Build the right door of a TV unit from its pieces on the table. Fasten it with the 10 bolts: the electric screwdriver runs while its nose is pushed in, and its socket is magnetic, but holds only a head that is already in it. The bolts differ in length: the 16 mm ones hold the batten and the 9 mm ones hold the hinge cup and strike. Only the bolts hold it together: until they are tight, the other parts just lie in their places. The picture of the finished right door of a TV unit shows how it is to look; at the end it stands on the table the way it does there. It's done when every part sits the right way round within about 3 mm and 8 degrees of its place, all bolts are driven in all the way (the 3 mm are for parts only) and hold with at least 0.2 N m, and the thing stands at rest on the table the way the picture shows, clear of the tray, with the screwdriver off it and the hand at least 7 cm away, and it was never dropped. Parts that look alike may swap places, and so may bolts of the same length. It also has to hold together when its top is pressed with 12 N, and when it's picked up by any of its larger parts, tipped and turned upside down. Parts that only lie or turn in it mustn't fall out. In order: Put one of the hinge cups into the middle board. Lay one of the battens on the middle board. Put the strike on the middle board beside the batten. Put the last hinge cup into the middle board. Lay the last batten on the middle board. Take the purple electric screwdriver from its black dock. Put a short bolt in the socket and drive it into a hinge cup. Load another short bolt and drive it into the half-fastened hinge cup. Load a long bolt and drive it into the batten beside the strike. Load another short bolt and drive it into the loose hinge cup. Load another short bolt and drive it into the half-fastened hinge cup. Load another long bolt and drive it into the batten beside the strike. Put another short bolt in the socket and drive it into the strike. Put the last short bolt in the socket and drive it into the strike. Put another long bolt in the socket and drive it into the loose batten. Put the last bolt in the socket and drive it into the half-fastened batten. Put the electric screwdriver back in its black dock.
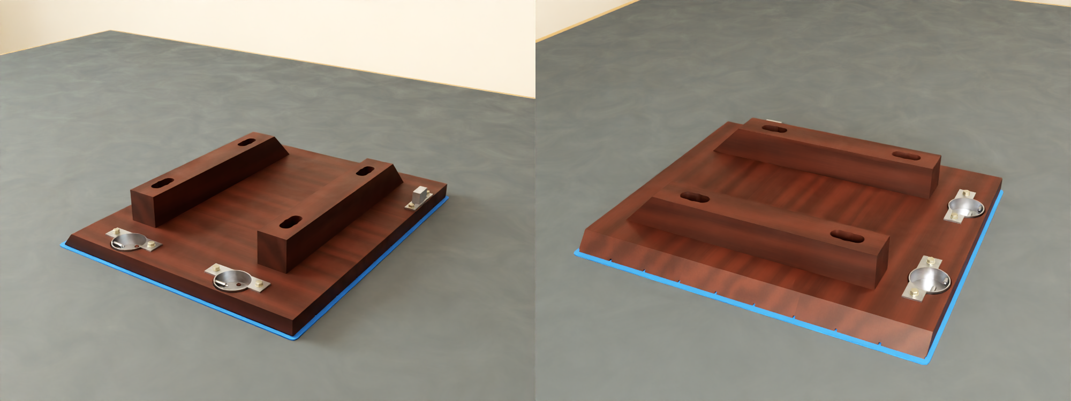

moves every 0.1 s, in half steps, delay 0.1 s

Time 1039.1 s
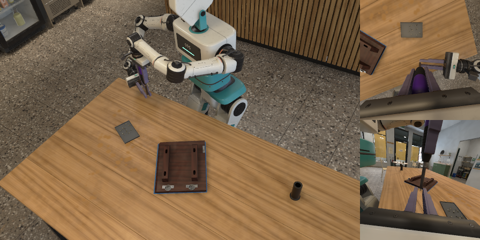C547 R419835610547513413412500453017e411790730 L420806610500600500436500577031e470750555

R480496530502500499500 L501458494
R458500519515504489500 L512470468
R441506496531506481500 L523494438
R440510469543510475500e470490470 L530508419
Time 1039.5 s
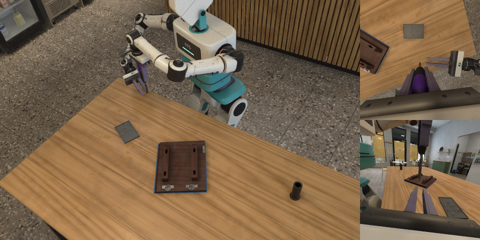C547 R412835615546518413411509455017e411787732 L422801606500600500436500577031e471747553

R443510453548514472500 L533512413e545508426
R447512446548518471500 L535514408
R451514447548520471500 L534516403
R452516451550524473500 L534518403
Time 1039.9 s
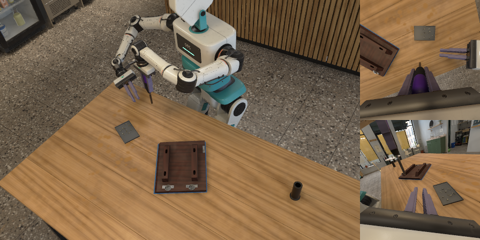C547 R399837602543541420414544476017e402785720 L430805583500600501436499577031e484751533

R453514456549526475500 L535518408
R455514458547528476500 L538518410
R459514457546532478500 L539518409
R464514462546534480500 L535516406
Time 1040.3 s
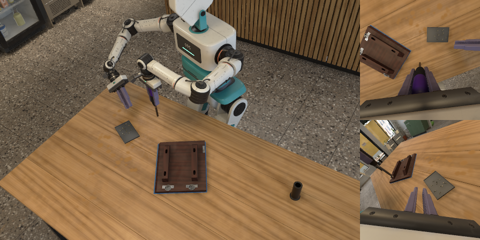C547 R389841592537562431422562513017e394780705 L438809563500600501436499577031e499755520

R467512467544536480500 L533516407
R470514470544538482500e480456431 L532514409
R476516473543540484500 L533512407e562506474
R479516476542542488500 L535512406
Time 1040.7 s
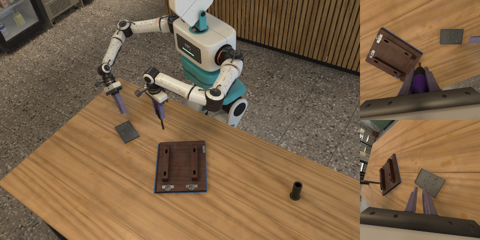C547 R383844586531576443438561549017e391774694 L445813545500600501436500577031e510759514

R482518479540542489500 L537512406
R486518482539544491500 L539516407
R488514483539546493495 L537514406
R491514486536548496500 L536516410
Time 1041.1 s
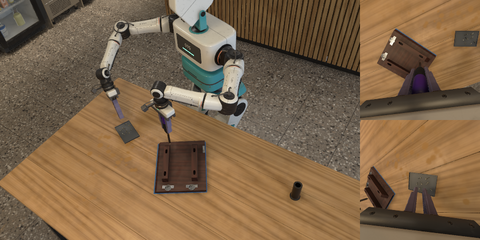C547 R380847581521589460464545582017e390766678 L453816524500600501436500577031e524761510

R495514488535548498500 L534518410
R500516492535550500505 L533516407
R504516493532550504500 L533514405
R506516493532550506500 L533514407
